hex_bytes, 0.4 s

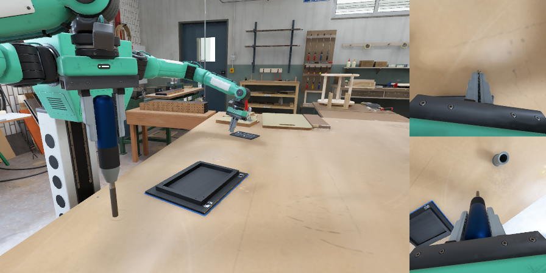R -168 107 404, 0 100 -1, -78 0 -62, 35. L 150 341 1320, -27 96 -9, -66 -12 74, 2. Base. Camera 391, 0 28 96, 100 0 0

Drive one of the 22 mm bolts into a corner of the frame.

4F447A7CD800800800FF8C796CC8FC6B0BCE95FFFF800800800
